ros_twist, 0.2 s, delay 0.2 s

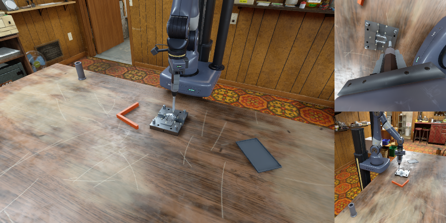R 322 55 930, -1 -1 -100, -84 -54 2, 29. Base. Camera 984 309 1318, -73 -32 -60, -41 91 2

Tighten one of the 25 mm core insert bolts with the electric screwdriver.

twist: {linear: {x: 0.000, y: 0.000, z: 0.000}, angular: {x: 0.00, y: 0.00, z: 0.00}}
gripper: {position: 0.000}
cmd_vel: {linear: {x: 0.000, y: 0.000}, angular: {z: 0.00}}
